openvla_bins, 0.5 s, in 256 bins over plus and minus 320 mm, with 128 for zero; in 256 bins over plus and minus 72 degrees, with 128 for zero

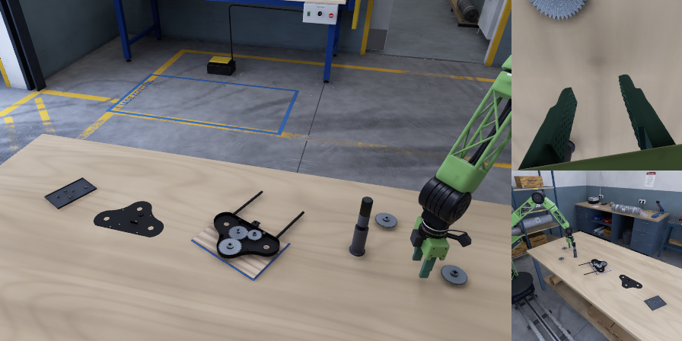R 450 265 1120, -1 81 58, -2 58 -81, 50. Base. Camera 923, 0 -81 -59

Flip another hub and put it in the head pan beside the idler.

164 129 134 128 116 120 123 128 128 128
